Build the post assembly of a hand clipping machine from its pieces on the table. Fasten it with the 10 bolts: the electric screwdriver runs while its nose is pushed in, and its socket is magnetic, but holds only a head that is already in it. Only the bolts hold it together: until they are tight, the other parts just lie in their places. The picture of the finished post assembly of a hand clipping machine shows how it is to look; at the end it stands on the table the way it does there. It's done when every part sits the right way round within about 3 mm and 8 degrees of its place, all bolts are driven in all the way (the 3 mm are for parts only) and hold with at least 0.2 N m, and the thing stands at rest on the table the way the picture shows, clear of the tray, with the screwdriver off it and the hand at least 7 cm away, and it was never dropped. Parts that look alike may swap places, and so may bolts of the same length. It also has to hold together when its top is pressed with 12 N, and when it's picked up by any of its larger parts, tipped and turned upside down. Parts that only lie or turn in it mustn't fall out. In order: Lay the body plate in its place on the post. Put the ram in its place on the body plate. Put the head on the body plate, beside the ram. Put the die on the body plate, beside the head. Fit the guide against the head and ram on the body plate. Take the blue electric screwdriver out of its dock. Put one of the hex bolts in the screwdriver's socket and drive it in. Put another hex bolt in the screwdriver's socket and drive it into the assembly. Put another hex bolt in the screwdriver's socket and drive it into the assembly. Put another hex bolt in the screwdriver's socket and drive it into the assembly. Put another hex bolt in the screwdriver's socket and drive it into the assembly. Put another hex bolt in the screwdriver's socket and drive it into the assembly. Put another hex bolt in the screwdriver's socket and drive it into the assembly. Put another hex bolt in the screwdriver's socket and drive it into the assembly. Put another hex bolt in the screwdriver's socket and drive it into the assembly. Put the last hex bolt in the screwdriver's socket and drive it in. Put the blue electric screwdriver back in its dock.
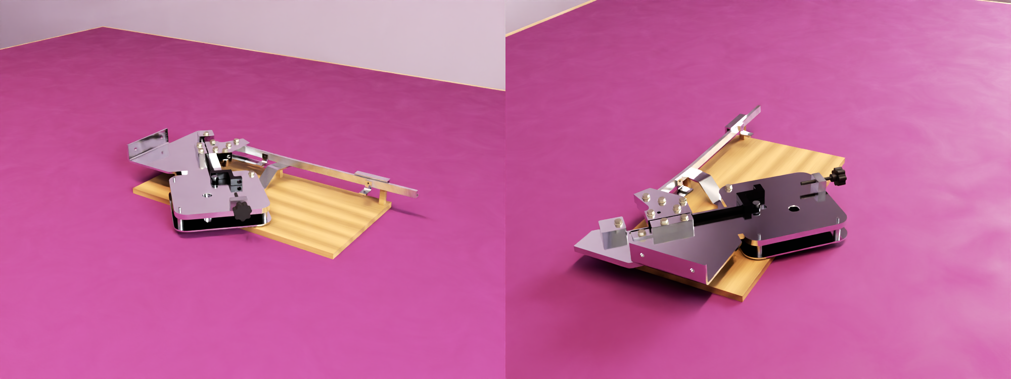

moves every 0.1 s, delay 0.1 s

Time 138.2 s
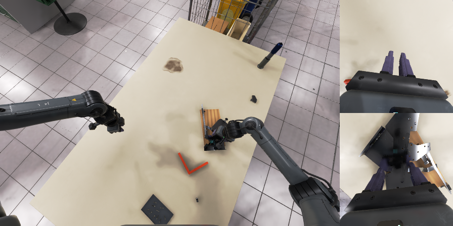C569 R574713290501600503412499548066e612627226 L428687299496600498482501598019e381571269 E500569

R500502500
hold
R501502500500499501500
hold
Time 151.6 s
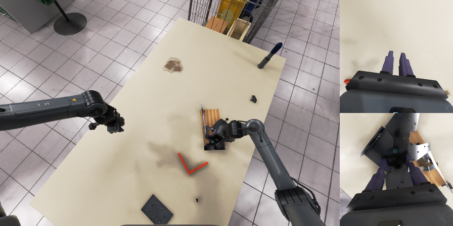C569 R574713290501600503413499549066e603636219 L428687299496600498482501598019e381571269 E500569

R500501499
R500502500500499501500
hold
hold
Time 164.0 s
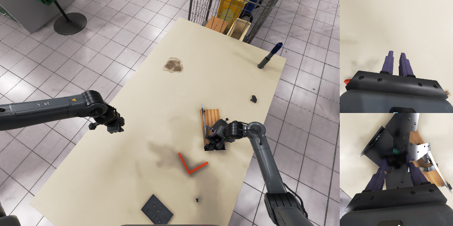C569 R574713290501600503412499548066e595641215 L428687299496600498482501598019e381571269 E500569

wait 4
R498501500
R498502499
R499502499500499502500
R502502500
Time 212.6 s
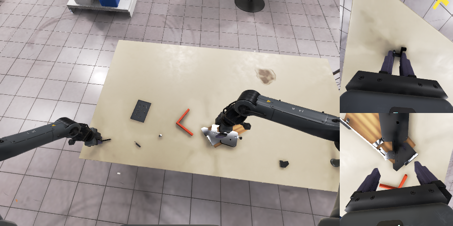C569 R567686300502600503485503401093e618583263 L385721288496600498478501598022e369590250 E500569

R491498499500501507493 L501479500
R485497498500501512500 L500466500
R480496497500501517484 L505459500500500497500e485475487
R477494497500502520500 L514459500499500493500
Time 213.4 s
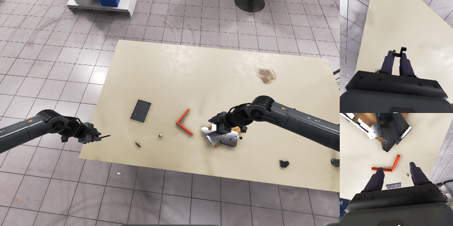C569 R553683298461592503482495402070e626585253 L397697289513599498478505597022e361577242 E500569

R474492498500502523492 L556492504499499478500e504506505
R474491499499501523500 L556491504500499478500
R474490499499501523492 L554491504500499478500
R474491497499502522500 L553491503500499478500
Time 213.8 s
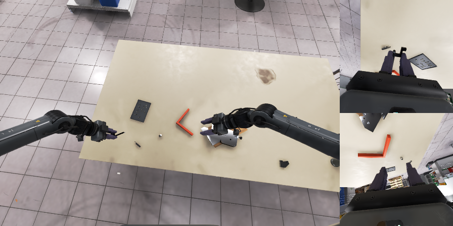C569 R542680298433574503482488402053e628589248 L421694291544590498479512597022e362580243 E500569

R476491496498501522491 L552490502499499478500
R476490497498501523500e494517498 L552490502499499478500e509517508
R477490497499501523492 L551490503499499478500
R478490496499501522500 L552489502500499478500
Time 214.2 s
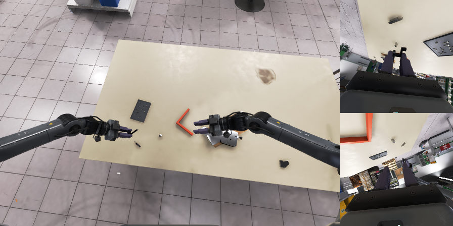C569 R531677297412547503486480403036e627596246 L444690292570571498483520597022e366587246 E500569

R477490496498501522492 L553488501500499478500
R477490497498501522500 L553487501499499478500
R477491499499501519497 L552486502499499478500
R477493499499500514500 L550486501499499478500e524531505
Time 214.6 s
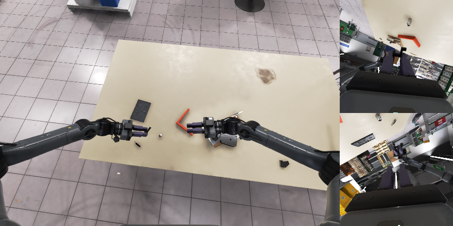C569 R520673295401516503493474404020e621607244 L468686293590544498490525596022e372598249 E500569

R478496499500500508500 L548487501499499479500
R482498500 L546488502499500480500
R488500500 L539491502499500483500
R492500501 L526494502500499489500
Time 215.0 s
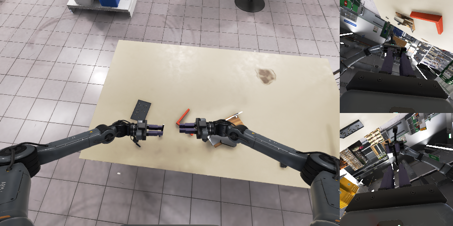C569 R511672295400502503497473404017e615614244 L489681294599514498498529596022e384613251 E500569

R494500501 L513496501500499494500
hold
hold
hold
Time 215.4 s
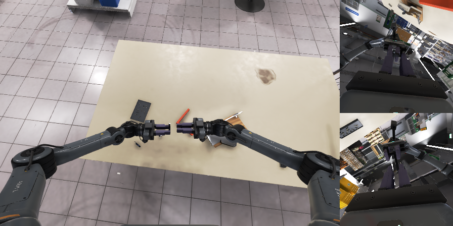C569 R508672295400502503496473404017e614615245 L497679294600503498501529596022e390619250 E500569

hold
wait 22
R498500500499500500503
R492500499
R486499499499500501496
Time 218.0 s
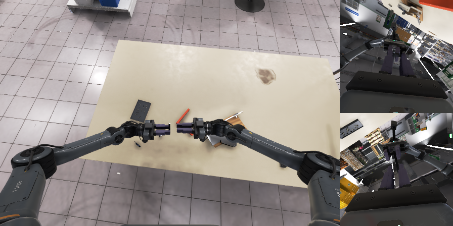C569 R508672295400502503496472404017e614615245 L497679294600503498501529596022e389619250 E500569

R481499499 L500500500
R481499500
R486500501
R492500501
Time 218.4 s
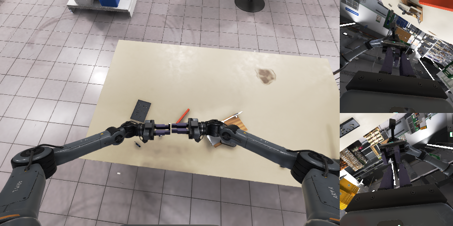C569 R501671295400501503497471404013e610618246 L497679294600503498501529596022e390619250 E500569

R497500500
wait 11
R500500500500500500497
R500500500500500500506
hold
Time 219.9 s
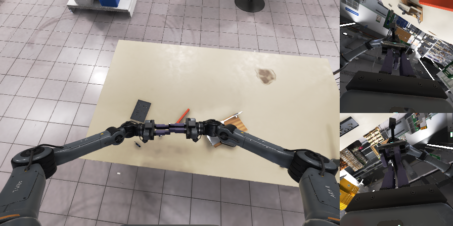C569 R498672295400502503497472404013e609618247 L497679294600503498501529596022e389619250 E500569

hold
R500500500500500500497
hold
R500500500500500500497
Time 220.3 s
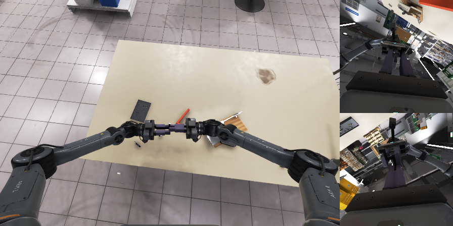C569 R498672295400502503497472404003e609618247 L497679294600503498501529596022e389619250 E500569

hold
hold
R500500500500500500506
hold
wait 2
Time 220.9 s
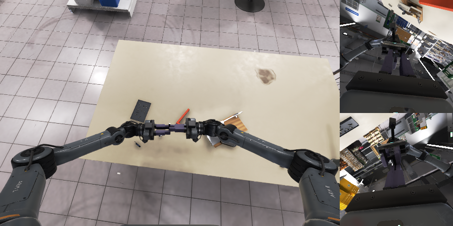C569 R498672295400502503497472404002e609618247 L497679294600503498501529596022e390619250 E500569

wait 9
L500500500500500500515
L500500500500500500508
hold
hold
hold
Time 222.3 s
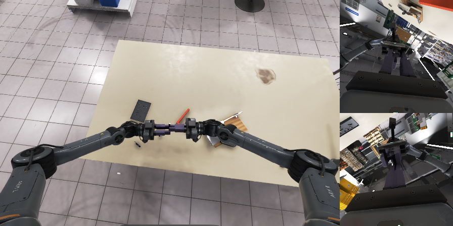C569 R498672295400502503497472404003e609618247 L497679294600503498501529596037e389619250 E500569

hold
hold
L495500500
L488500499
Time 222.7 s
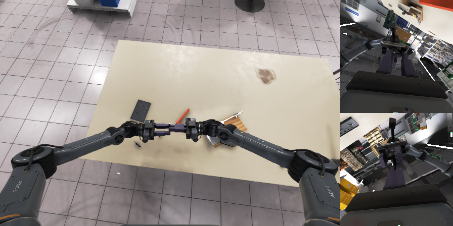C569 R498672295400502503497472404003e609618247 L497679294600503498501529596030e389619250 E500569

L479500500
L473500501
L476501501
L484501500
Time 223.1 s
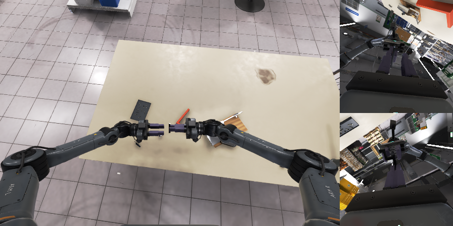C569 R498672295400502503497472404003e609618247 L487679295600503499501529596030e385617248 E500569

L492501499
hold
L500500500
hold
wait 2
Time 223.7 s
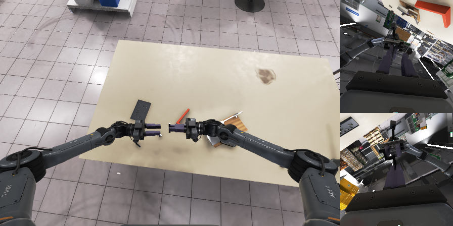C569 R498672295400502503497472404003e609618247 L484679294600503498501529596030e383616247 E500569

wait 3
R502501500500500498500 L499500500500500501500
R508504500500500495500 L496502501500500504500
R518508501500500489500 L490503502501500509500
R530514501499500482500 L484504503501500514500
R538519502499500476500e524467504 L479506503501500519500e481467509
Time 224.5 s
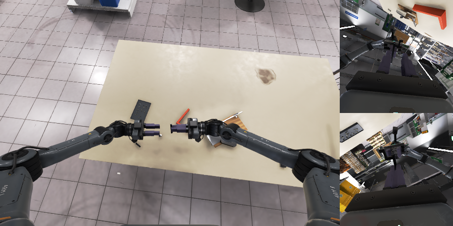C569 R502673295401510503494472404003e613615247 L482680295600510498499529596030e381613248 E500569

R544521503500500473500 L475507503502501523500
R546522504500500472500 L471508504502501526500
R546523502499500472500 L468508503502501526500
R546523502499500471500 L467508502501501526500
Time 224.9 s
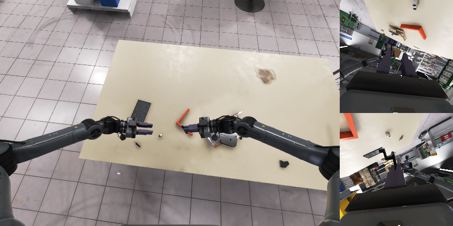C569 R522681296412547504483476405003e622601248 L471682296591542499490524596030e373598251 E500569

R548523502500499471500e506478507 L468507502501502526500
R549522501500499471500 L469506503501502526500
R549519501499500471500 L470506503501502526500
R550517500499501471500 L469505503501502526500
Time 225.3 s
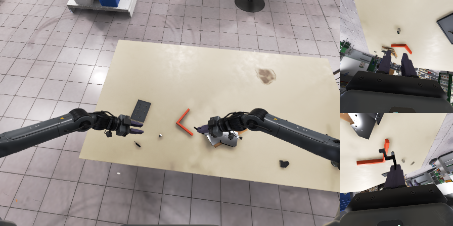C569 R543690297440580504475485404003e625592250 L456684297568573498484517597030e369586252 E500569

R550516501500500471500 L469505503501502526500
R549517501500500472500e491493515 L469505502500502526500e510484517
R547518502500500473500 L468504503500502526500
R540521502500500477500 L468502504501502525500
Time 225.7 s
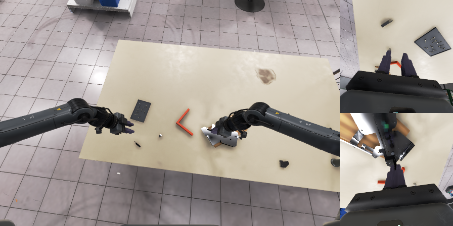C569 R565696297478598503470497405003e624588254 L442686298535594498481509598030e371579257 E500569

R523526501499500486500 L472502503500501523500
R510526500499500493500 L478502502500501518500
R503521501 L486502502500501512500
R500513500 L493502501500501507500
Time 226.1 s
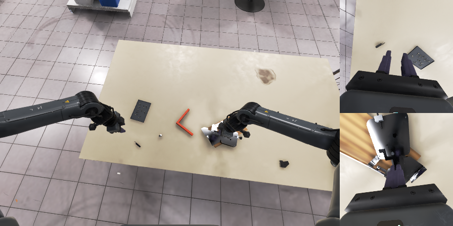C569 R576706297502600503470503405003e618592259 L429686299503600499482502598030e377576264 E500569

R499506499 L498501500500500503500
hold
hold
hold
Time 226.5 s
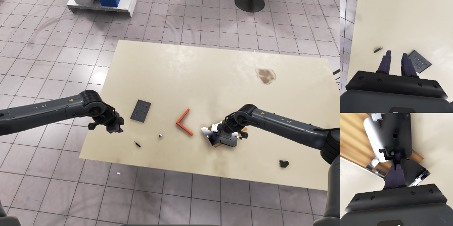C569 R576709297502600503470503405003e617594259 L427686300496600499482501598030e378575266 E500569

hold
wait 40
R502502500
R504505500500501499500
R505507500
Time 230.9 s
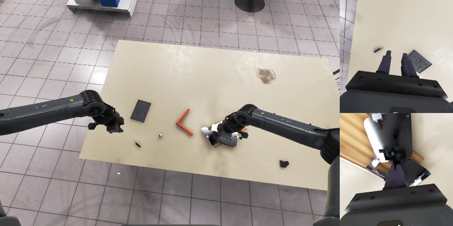C569 R577710298502600503470503405003e617594259 L427686300496600499482501598030e378576266 E500569

R503507500500500499500
R501505500
R500503500
R500502500
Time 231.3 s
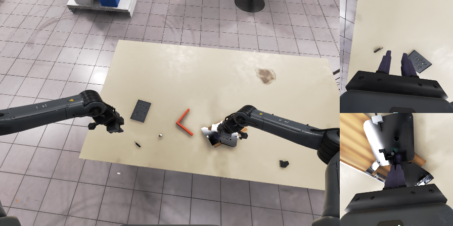C569 R578713298503600503469504405003e616595259 L427686300496600499482501598030e378576266 E500569

R500502500
hold
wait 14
R499502500501500500500
R498501501502499499500
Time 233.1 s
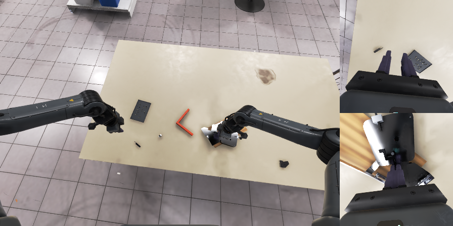C569 R578713298503600503469504405003e616595260 L428686300496600499482501598030e378576266 E500569

R496501501504499499500
R495501501505500499500
R497501500504500499500
R497501499503500499500
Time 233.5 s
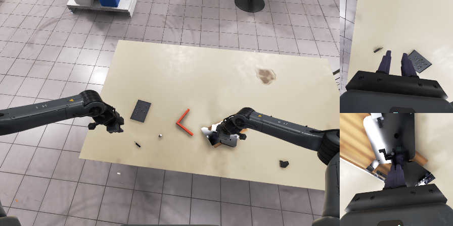C569 R576713298505599508470510405003e616596259 L428686300496600499482501598030e378576266 E500569

hold
R499501499501500500500
R499501498
R499501498499499501500
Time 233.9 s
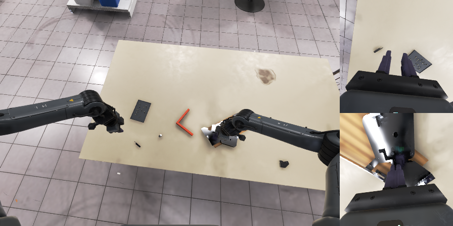C569 R576713298506599511470513405003e617596258 L428686300496600499482501598030e378576266 E500569

R500502498498499501500
R502502499497499501500
R503502498497499500500
R504502498497499500500
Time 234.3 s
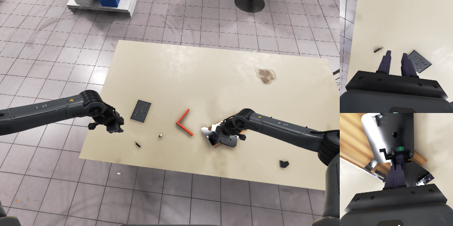C569 R576713298504600508471509405003e617596258 L427686300496600499482501598030e378576266 E500569

hold
R503502498498500500500
R502501499497500500500
R501501499497500500500
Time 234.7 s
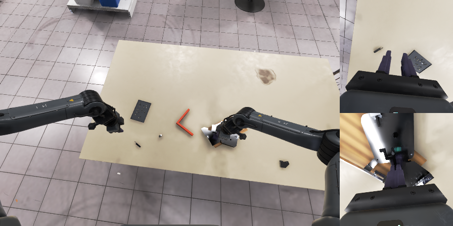C569 R576713298503600505471506404003e616596259 L427686300496600499482501598030e378576266 E500569

R500501500
R498501500
R498501501
R499501501499501500500
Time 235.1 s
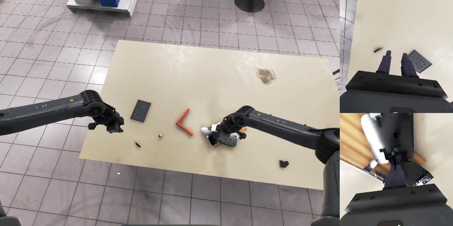C569 R576713298503600503471504404003e615596260 L428686300496600499482501598030e378576266 E500569

R499501501499502500500
R500501501
R500502501
Re498498503
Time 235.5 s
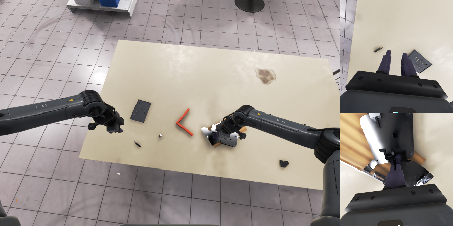C569 R576713298503600502470503405003e615596260 L428686300496600499482501598030e378576266 E500569

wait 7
R500501501
R500500501
R500498502
R501496502
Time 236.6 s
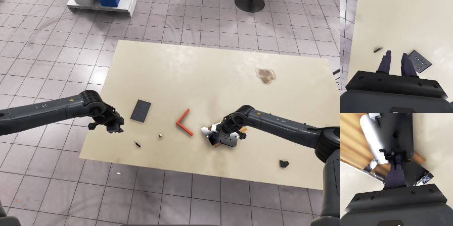C569 R576713298503600502470503405003e615595261 L428686300496600499482501598030e378576266 E500569

hold
hold
hold
hold
hold
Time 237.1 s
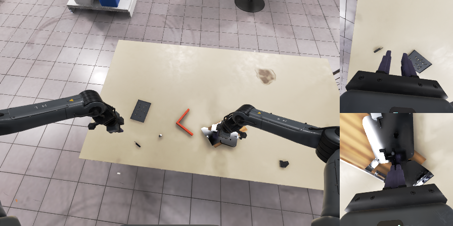C569 R576712298503600502470503405003e615595261 L427686300496600499482501598030e378576266 E500569

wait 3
R503500500
R506500500
R505501500
R501503499
hold
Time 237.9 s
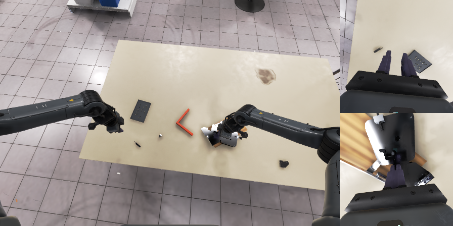C569 R578712298503600502470503405003e616595260 L428686300496600499482501598030e378576266 E500569

R500502500
R500502500
hold
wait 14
R500502500501499500500
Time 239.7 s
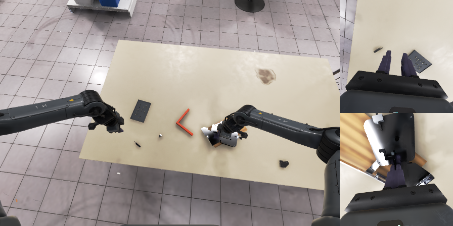C569 R578713298503600502470503405003e616595260 L428686300496600499482501598030e378576266 E500569

R500502500502498499500
R499501500504497499500
R497501500504498499500
R497501499504499499500
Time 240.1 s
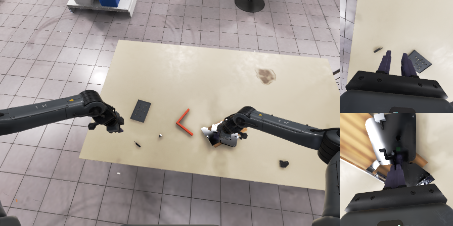C569 R577713298505600506473507404003e616595260 L428686300496600499482501598030e378576266 E500569

R497501499503500499500
R498501498502500499500
hold
R500502498
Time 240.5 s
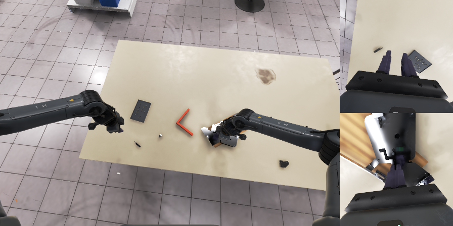C569 R576713298506599510473512404003e617595259 L428686300496600499482501598030e378576266 E500569

R500502498499500501500
R500502497498500501500
R501502497498499501500
R501502498497498501500
